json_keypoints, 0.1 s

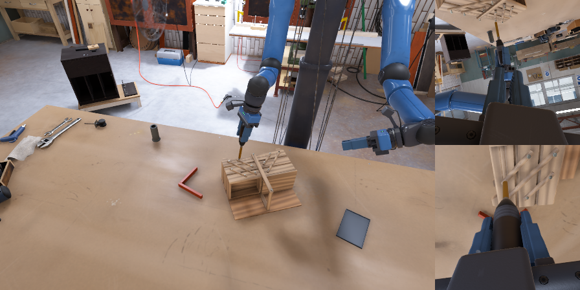R 563 -275 265, 13 -18 -97, 82 57 0, 33. L 632 91 359, -4 -88 -47, 88 -25 40, 10. Base. Camera 1379 -142 948, -72 -21 -67, -27 96 -1
{"right": {"points": [547.1, -253.0, 381.7, 540.8, -290.3, 264.7, 584.4, -259.8, 264.8]}, "left": {"points": [636.5, 196.8, 415.0, 645.2, 87.1, 364.6, 618.9, 94.6, 352.7]}, "base": [0.0, 0.0, 0.000]}

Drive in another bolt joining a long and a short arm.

{"right": {"points": [546.4, -252.1, 378.0, 554.6, -280.7, 261.3, 571.0, -269.3, 261.4]}, "left": {"points": [636.6, 196.5, 414.9, 645.3, 86.9, 364.6, 618.9, 94.4, 352.6]}, "base": [0.1, 0.0, 0.000]}
